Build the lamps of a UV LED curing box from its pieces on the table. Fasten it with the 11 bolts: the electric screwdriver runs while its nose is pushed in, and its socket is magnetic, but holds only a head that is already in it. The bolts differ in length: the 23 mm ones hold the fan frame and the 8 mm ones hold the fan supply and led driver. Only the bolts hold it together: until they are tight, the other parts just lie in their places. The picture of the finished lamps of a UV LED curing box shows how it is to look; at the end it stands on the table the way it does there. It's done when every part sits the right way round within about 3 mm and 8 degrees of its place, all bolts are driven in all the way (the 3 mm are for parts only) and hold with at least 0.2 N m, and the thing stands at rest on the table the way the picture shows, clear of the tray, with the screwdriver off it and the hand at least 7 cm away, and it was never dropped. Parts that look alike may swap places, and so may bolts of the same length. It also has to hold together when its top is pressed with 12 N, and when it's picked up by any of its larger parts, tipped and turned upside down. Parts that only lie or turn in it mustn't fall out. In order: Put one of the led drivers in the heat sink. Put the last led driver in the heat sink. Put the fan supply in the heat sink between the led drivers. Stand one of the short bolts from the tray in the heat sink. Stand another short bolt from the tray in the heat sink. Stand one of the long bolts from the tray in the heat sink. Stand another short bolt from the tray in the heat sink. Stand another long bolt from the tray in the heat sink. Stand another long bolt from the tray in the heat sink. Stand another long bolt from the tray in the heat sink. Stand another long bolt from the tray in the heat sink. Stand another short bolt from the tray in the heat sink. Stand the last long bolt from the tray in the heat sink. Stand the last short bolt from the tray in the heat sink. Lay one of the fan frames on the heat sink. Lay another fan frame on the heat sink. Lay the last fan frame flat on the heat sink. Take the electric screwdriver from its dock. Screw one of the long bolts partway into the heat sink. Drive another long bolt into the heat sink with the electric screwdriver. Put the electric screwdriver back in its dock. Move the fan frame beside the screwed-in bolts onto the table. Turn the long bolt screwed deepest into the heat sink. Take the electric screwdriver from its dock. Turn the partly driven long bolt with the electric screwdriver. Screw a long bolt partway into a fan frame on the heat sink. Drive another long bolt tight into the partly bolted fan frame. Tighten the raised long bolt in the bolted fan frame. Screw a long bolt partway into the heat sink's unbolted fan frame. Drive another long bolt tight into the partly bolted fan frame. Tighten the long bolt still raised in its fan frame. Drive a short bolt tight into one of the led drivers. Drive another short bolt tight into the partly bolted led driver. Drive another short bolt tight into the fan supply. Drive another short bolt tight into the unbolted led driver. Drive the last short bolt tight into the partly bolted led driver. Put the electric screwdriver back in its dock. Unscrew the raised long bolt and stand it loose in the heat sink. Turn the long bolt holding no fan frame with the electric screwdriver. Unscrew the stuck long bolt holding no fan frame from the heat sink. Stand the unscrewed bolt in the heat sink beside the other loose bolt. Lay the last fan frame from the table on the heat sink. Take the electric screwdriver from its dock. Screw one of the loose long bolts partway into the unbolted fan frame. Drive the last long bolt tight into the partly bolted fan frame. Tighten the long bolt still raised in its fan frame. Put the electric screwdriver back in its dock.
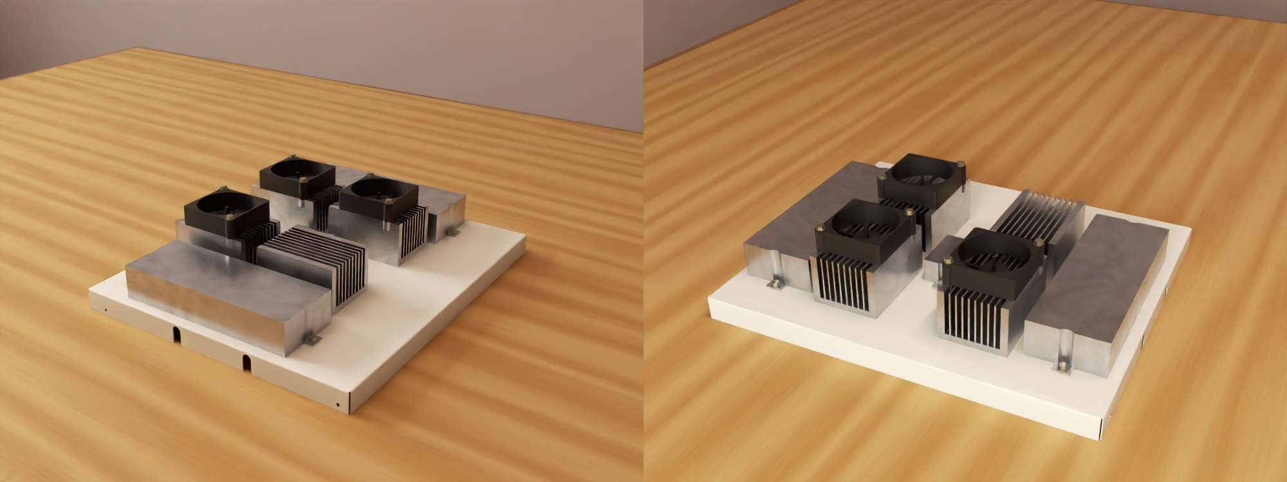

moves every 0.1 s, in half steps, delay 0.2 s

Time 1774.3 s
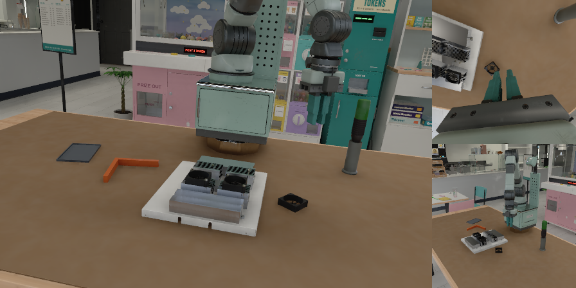C519 R562557464501600500598499519015e534435506

R418540476500578500500
R417544482500578500500
R417548484500578500500
R418550486500578500500
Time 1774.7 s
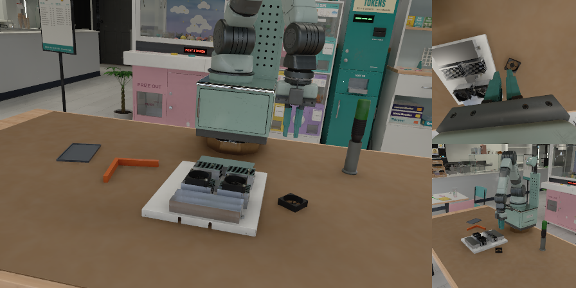C519 R546565459501600500593500464015e532438500

R430550490500568500500
R441548495501556502500
R463544499501536502500
R478536500498518501500
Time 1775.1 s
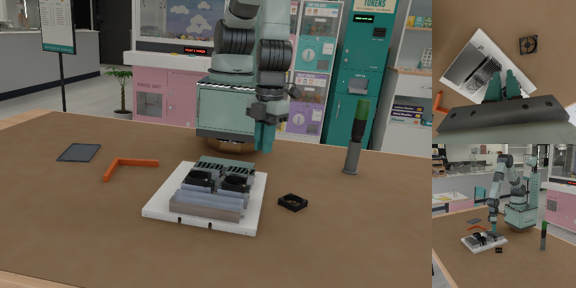C519 R530576457501600500563500422015e528444492

R493522500
R497510499
R502506499500500500500
R500506500
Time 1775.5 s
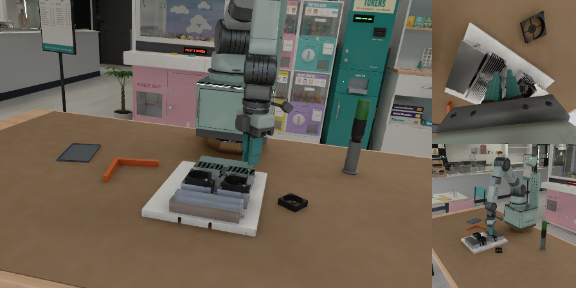C519 R526582456500600500553500415015e527448488

R501508502
R500506500
hold
R500500500
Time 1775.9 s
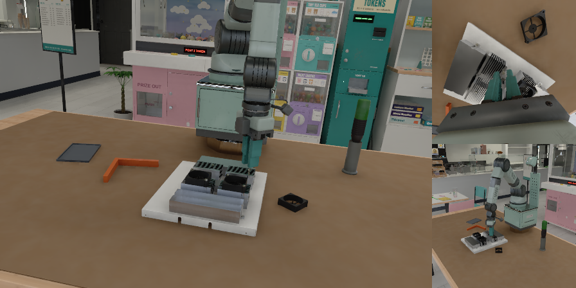C519 R526583457500600500553500415015e527449487

hold
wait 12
R500504500500506500500
R500508500500512500500
R500512500500512500500
